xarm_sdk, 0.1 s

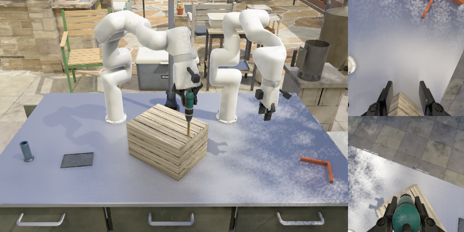R 524 73 387, 40 15 -90, 36 -93 1, 34. L 401 431 249, 0 0 -100, 98 17 0, 50. Camera 1581 5 976, -85 1 -53, 1 100 0
right.set_servo_cartesian([523.9, 73.1, 387.0, 179.5, -25.5, 21.4])
right.set_gripper_position(322)
left.set_servo_cartesian([401.2, 430.9, 249.0, 180.0, 0.1, 100.0])
left.set_gripper_position(481)

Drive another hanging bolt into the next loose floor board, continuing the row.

right.set_servo_cartesian([523.8, 73.1, 388.1, 179.5, -25.6, 21.4])
right.set_gripper_position(0)
left.set_servo_cartesian([401.2, 430.7, 249.1, 180.0, 0.1, 100.0])
